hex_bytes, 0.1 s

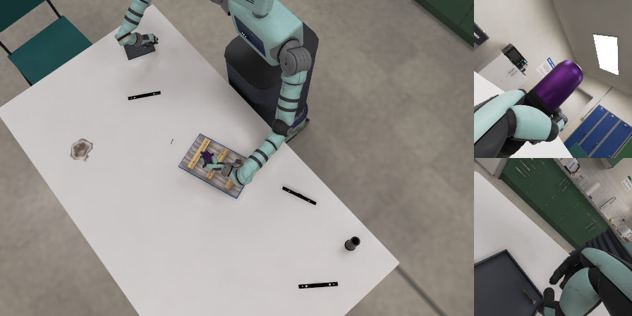R -520 1877 1309, 7 100 4, 88 -8 47, 2, tips 14 29 91, 15 50 92, 5 37 62. L -223 1713 667, -47 -17 86, 86 13 50, 0, tips 31 -52 87, 16 -28 62, 5 -27 61. Base. Camera 1909, -4 94 34, 100 5 0

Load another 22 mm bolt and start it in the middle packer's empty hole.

800800800800800800FA18008008008008008008008008007FC7F8811800800800FFF80080080080E800800800800800800800800
